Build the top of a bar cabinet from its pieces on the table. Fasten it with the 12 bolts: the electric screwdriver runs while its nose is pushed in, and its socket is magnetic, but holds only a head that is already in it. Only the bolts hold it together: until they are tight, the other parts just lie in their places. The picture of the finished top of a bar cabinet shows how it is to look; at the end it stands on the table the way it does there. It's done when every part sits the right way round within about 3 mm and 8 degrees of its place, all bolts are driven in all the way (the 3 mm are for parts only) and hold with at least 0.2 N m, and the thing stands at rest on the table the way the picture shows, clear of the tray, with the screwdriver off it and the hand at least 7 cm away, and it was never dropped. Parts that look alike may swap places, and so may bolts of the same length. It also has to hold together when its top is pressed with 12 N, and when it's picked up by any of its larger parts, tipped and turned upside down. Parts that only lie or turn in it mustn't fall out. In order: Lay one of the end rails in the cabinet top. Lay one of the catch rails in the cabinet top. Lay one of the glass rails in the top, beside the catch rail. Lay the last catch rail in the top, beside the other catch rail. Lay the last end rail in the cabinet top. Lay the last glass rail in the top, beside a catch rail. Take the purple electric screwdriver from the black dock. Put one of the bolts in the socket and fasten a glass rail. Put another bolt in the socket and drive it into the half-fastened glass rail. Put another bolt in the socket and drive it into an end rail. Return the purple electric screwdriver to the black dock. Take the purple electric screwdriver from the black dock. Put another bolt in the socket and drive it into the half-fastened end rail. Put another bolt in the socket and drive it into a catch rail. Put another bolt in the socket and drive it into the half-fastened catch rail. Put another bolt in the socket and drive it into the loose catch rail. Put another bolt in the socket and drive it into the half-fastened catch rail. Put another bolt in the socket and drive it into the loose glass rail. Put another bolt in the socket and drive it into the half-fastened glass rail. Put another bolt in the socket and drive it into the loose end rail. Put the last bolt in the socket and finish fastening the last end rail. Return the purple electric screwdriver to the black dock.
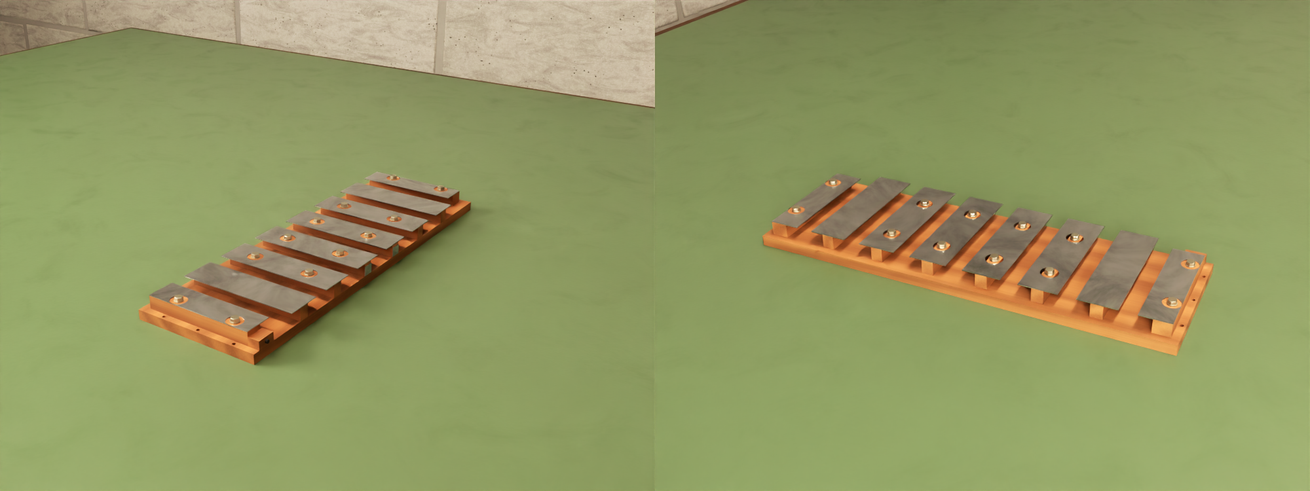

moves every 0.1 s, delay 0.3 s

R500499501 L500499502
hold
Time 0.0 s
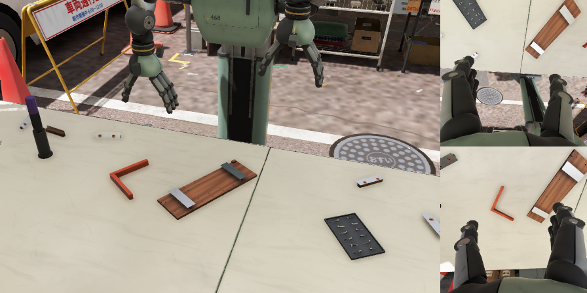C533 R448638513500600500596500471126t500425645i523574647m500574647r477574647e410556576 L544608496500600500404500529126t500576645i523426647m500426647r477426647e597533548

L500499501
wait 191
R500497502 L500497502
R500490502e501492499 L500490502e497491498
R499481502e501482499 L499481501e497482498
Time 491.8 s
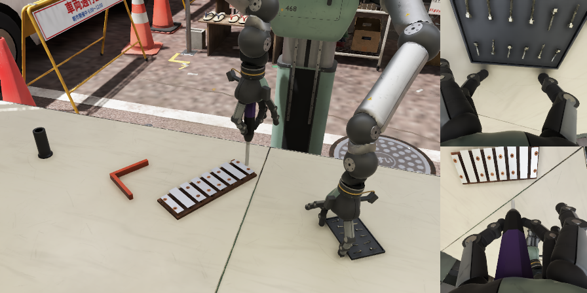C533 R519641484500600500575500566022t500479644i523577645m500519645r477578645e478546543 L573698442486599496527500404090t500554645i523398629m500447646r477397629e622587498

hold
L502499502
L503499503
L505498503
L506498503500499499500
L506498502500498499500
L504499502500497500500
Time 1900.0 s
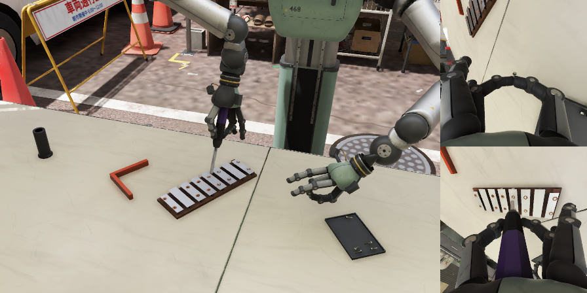C533 R500663512483593468574534559022t500478644i523587642m500518645r477578645e451567563 L560685466424565501563572528000t500507628i523422645m500495630r477423645e665614516

R524484476507504495500 L483500512542483525500
R524484477506504495500e525488480 L484499511541488523500
R523484478506504496500e529481481 L486500510537492520500
R523482478506504496500 L488500508530495517500
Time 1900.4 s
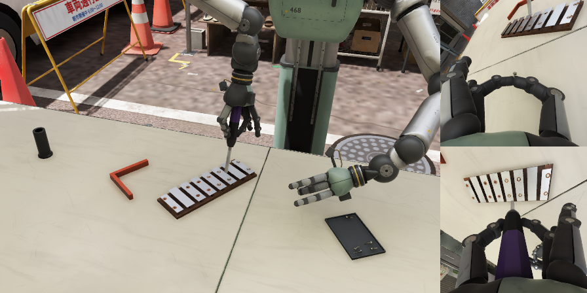C533 R511656501488597479579522557022t500478644i523587642m500518645r477578645e463558552 L552685471404528500513546588000t500507628i523422645m500495630r477423645e662634530

R525481478506504495500e531486483 L492499506520498512500
R526481477506504495500e535483483 L495498504512499507500
R525481477506504496500 L498498503505500503500
R525485479506503497500 L500499502
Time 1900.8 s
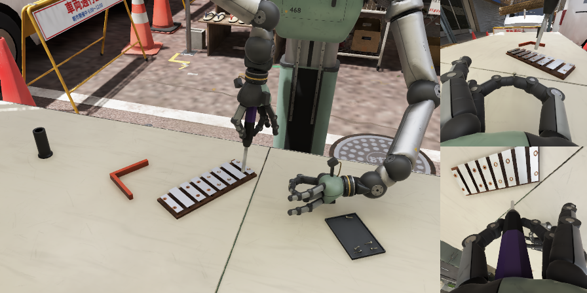C533 R522649491494599490584511553022t500478644i523587642m500518645r477578645e476551545 L547684473400502498499504600000t500507628i523422645m500495630r477423645e652641534

R526490478504502497500
R527496479503502498500
R528501482
R526505486
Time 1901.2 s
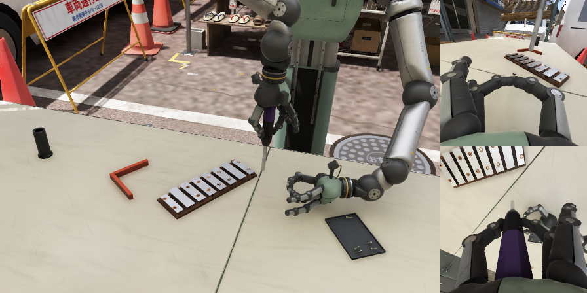C533 R532643483498600498587503550022t500478644i523587642m500518645r477578645e487548540 L546684474400500498498500600000t500507628i523422645m500495630r477423645e651641534

R520506491
R513506496
R506504499
R501502500
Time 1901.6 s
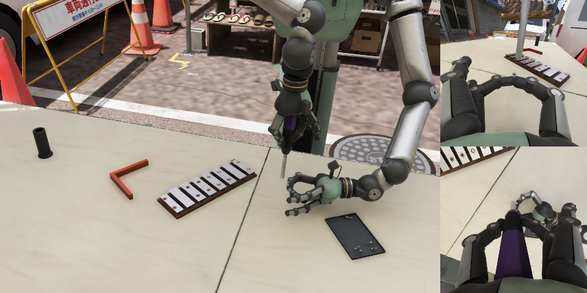C533 R545645474499600500587500549022t500478644i523587642m500518645r477578645e505552533 L546684474400500498498500600000t500507628i523422645m500495630r477423645e651641534

hold
hold
hold
hold
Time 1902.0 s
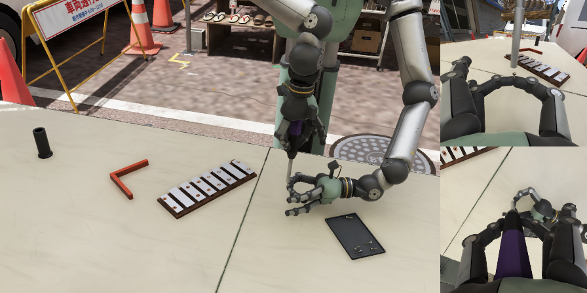C533 R547647473499600500587501549022t500478644i523587642m500518645r477578645e507553533 L546684474400500498498500600000t500507628i523422645m500495630r477423645e651641534

hold
hold
hold
hold
hold
hold
hold
hold
hold
Rm500466481
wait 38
R499498502501500500500
R499499502501499500500
R499500502500498500500
R498500502500497499500
R498500502501496499500
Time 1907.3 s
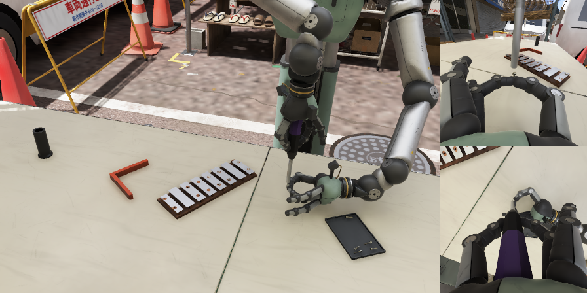C533 R547647473499600501587500549022t500478644i523587642m500518645r477578645e508554532 L546684474400500498498500600000t500507628i523422645m500495630r477423645e651641534

R499500502501496500500
hold
hold
hold
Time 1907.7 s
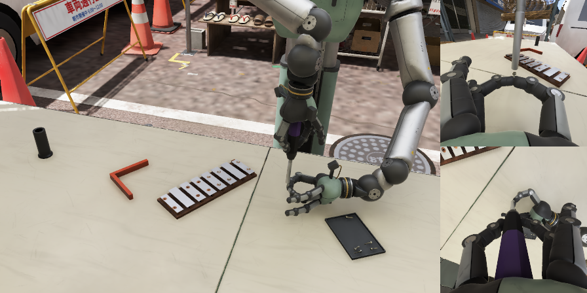C533 R547648474500600502584499554022t500478644i523587642m500518645r477578645e508554532 L546684474400500498498500600000t500507628i523422645m500495630r477423645e651641534

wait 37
Rm500465480
hold
hold
hold
hold
hold
hold
hold
hold
hold
hold
hold
hold
hold
hold
hold
R499500502
R499502502500499500500
R500504502
R500503502
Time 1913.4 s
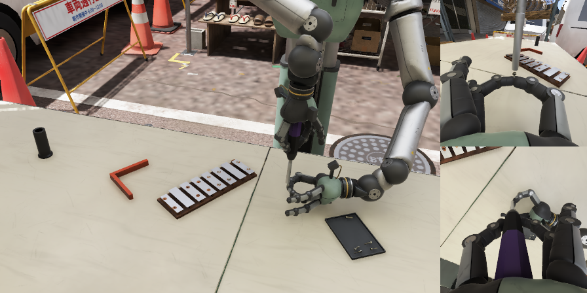C533 R547648474500600502584499554022t500478644i523587642m500518645r477578645e508554532 L546684474400500498498500600000t500507628i523422645m500495630r477423645e651641534

Lt500497499i500499499r500498500
Li500496498r500496498
Li500495498r500495498
Li500495498r500495498
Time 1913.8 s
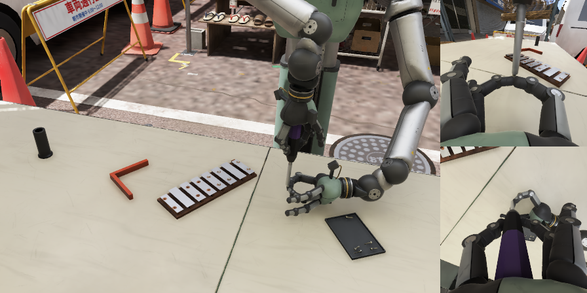C533 R547650474500600502584499555022t500478644i523587642m500518645r477578645e508555532 L546684474400500498498500600000t500507628i523422645m500495630r477422645e651641534

hold
Li500498499r500498499
hold
hold
hold
Lt500497498
hold
hold
hold
Rt500523491
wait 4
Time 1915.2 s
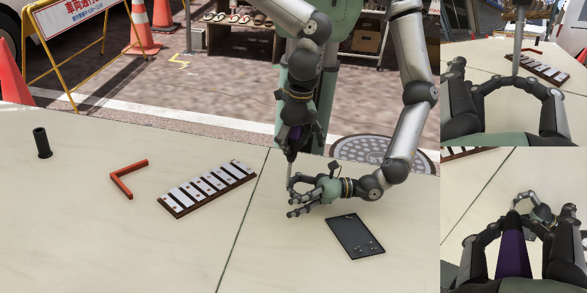C533 R547650474500600502584499555022t500478644i523587642m500518645r477578645e508555532 L546684474400500498498500600000t500507629i523416642m500495630r477416642e651641534

hold
hold
hold
Rt500523490
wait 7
R499497502
R499496502
hold
hold
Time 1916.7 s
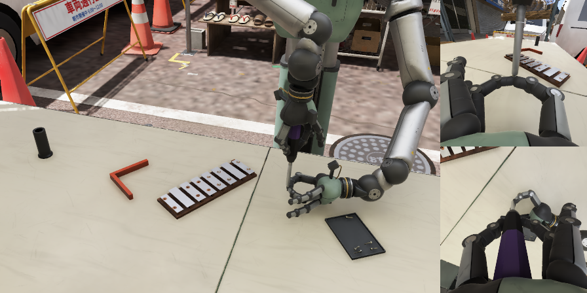C533 R547650474500600502584499555022t500478644i523587642m500518645r477578645e508555532 L546684474400500498498500600000t500507629i523416642m500495630r477416642e651641534

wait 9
R500497502
hold
R499496502499499499500
R498496501499497499500
R497497501500495499500
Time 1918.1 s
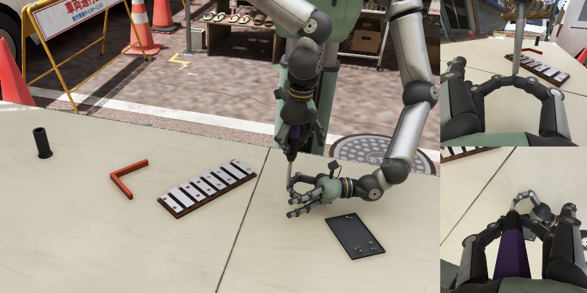C533 R547649474500600502584499555022t500478644i523587642m500518645r477578645e508555532 L546684474400500498498500600000t500507629i523416642m500495630r477416642e651641534

R498498502500494499500
hold
R499498501500499500500
hold
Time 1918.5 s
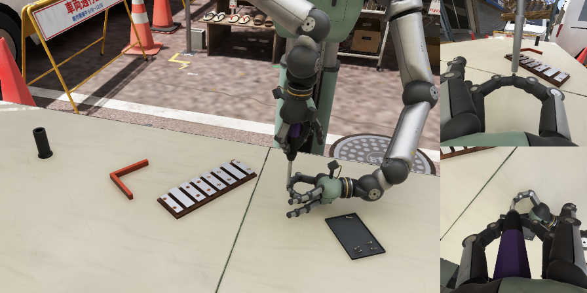C533 R547649474501600502581498558022t500478644i523587642m500518645r477578645e507554532 L546684474400500498498500600000t500507629i523416642m500495630r477416642e651641534

hold
hold
hold
hold
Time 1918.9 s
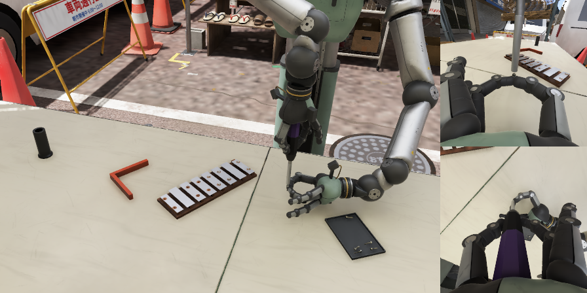C533 R546649473501600502579498561022t500478644i523587642m500518645r477578645e507554533 L546684474400500498498500600000t500507629i523416642m500495630r477416642e651641534

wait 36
Lm500505498
hold
hold
Lm500505497
hold
hold
hold
hold
hold
hold
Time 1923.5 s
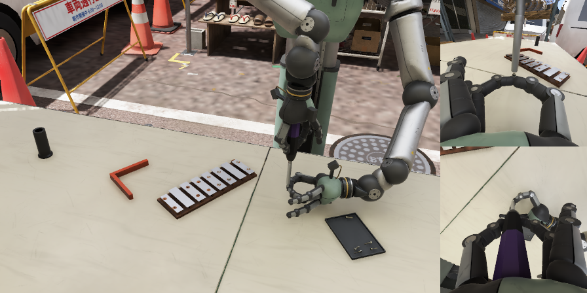C533 R546649473501600502579498561022t500478644i523587642m500518645r477578645e507554533 L546684474400500498498500600000t500507629i523416642m500495631r477416642e651641534

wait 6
R499499502
R499501502
R499503502
R500503502
R500502502
hold
hold
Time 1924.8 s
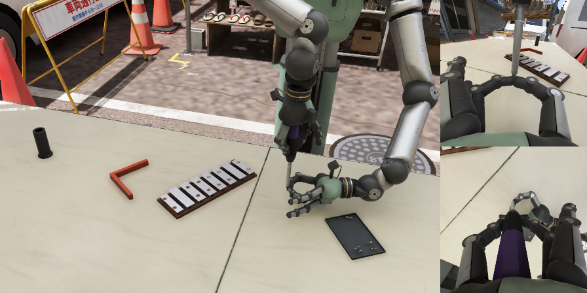C533 R546650474501600502579498561022t500478644i523587642m500518645r477578645e507555532 L546684474400500498498500600000t500507629i523416642m500495631r477416642e651641534

hold
hold
R499498501
hold
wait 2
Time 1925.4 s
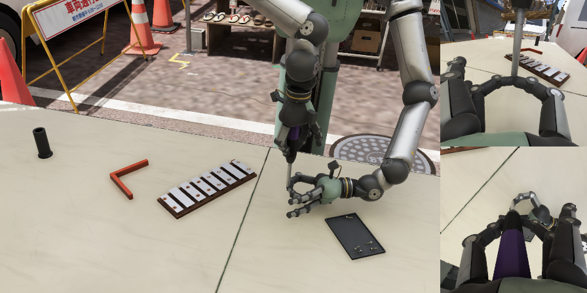C533 R546650474501600502579498561022t500478644i523587642m500518645r477578645e507555532 L546684474400500498498500600000t500507629i523416642m500495631r477416642e651641534

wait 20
R500497502
R500496502
hold
hold
hold
hold
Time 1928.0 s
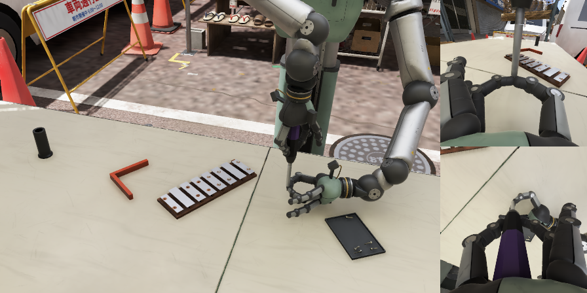C533 R547650474501600502579498561022t500478644i523587642m500518645r477578645e507555532 L546684474400500498498500600000t500507629i523416642m500495631r477416642e651641534

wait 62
Lm500503498
Lt500499500m500501500
Lt500501500m500499500
hold
Lt500502500m500499500
Lt500502500m500499500
Lt500504500i500499499m500496500r500499499
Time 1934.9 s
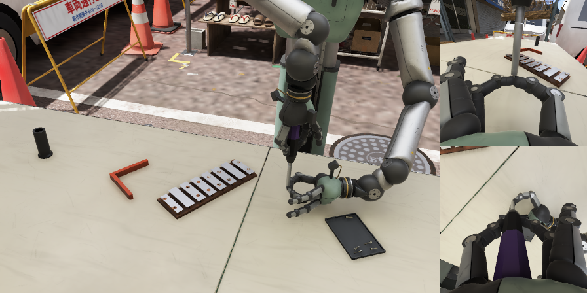C533 R547650474501600502579498561022t500478644i523587642m500518645r477578645e507555532 L546684474400500498498500600000t500507629i523416642m500495631r477416642e651641534

Li500491495m500495500r500491495
Lt500503500i500488492r500488492
Li500487491r500487491
Li500491493r500495496
